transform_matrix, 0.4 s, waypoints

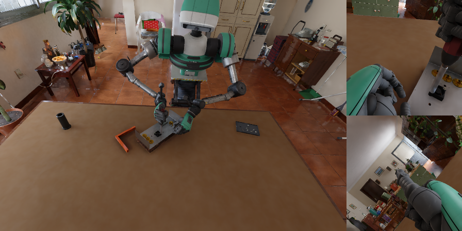R 586 -145 977, 69 72 6, 71 -70 12, 0, tips 66 94 80, 22 37 69, 5 32 58, -11 29 55, -28 36 68. L 524 -125 816, 0 -71 -70, -100 -1 0, 1, tips 18 -35 106, 18 -59 108, 6 -43 74, -10 -40 66, -22 -39 60. Base. Camera 1157 -175 1515, -74 5 -68, 1 100 7
right matrix: -0.133 0.708 0.694 0.586 0.039 -0.695 0.718 -0.145 0.990 0.122 0.064 0.977; gripper: 0.000; thumb: 0.066 0.094 0.080; index: 0.022 0.037 0.069; middle: 0.005 0.032 0.058; ring: -0.011 0.029 0.055; little: -0.028 0.036 0.068
left matrix: 0.005 -1.000 0.004 0.524 -0.704 -0.006 -0.710 -0.125 0.710 0.001 -0.704 0.816; gripper: 0.001; thumb: 0.018 -0.035 0.106; index: 0.018 -0.059 0.108; middle: 0.006 -0.043 0.074; ring: -0.010 -0.040 0.066; little: -0.022 -0.039 0.060
base: 0.000 0.000 0.000

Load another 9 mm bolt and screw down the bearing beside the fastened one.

right matrix: -0.140 0.707 0.693 0.585 0.023 -0.698 0.716 -0.148 0.990 0.117 0.081 0.996; thumb: 0.064 0.095 0.080; index: 0.022 0.037 0.065; middle: 0.005 0.035 0.057; ring: -0.011 0.032 0.052; little: -0.028 0.037 0.065
left matrix: 0.005 -1.000 0.003 0.525 -0.704 -0.006 -0.710 -0.126 0.710 0.002 -0.704 0.815; little: -0.022 -0.039 0.059
